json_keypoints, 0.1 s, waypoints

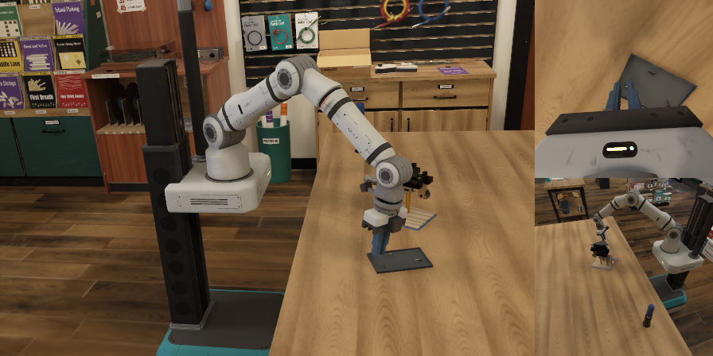R 550 -387 46, -16 2 -99, 70 71 -10, 11. Base. Camera 529 -1617 758, -19 91 -38, 98 18 -7
{"arm": {"points": [568.7, -389.2, 164.5, 539.1, -398.2, 47.5, 560.8, -376.2, 44.4]}, "base": [0.0, 0.0, 0.000]}

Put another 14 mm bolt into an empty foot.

{"arm": {"points": [568.2, -388.3, 154.5, 540.1, -399.3, 37.3, 561.3, -376.8, 34.2]}, "base": [0.0, -0.1, 0.001]}
